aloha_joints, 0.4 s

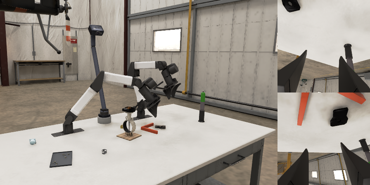R joints 60 40 60 40 99 10, 355 181 112, 45 48 -75, -73 68 0, 75. L joints -22 -21 107 64 88 -2, 292 391 196, 48 17 -86, -35 94 -1, 75. Camera 1438 -815 511, -77 61 -17, 62 79 2
[-0.389, -0.371, 1.867, 1.117, 1.544, -0.026, 1.00, 1.054, 0.691, 1.049, 0.699, 1.726, 0.177, 1.00]

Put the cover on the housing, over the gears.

[-0.389, -0.371, 1.867, 1.118, 1.544, -0.028, 1.00, 1.142, 0.869, 0.964, 0.602, 1.786, 0.253, 1.00]
